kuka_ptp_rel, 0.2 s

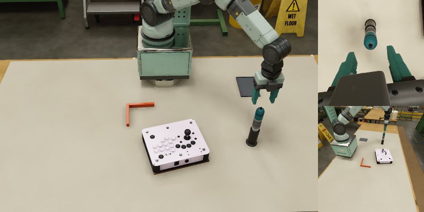R joints -39 48 2 70 -2 61 39, 458 362 253, 1 0 -100, 6 -100 0, 59. Camera 1419 -57 1168, -71 2 -70, 2 100 0

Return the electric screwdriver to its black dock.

PTP_REL {A1 -0.04, A2 -1.09, A3 0.03, A4 -1.33, A5 0.06, A6 2.42, A7 -0.02}
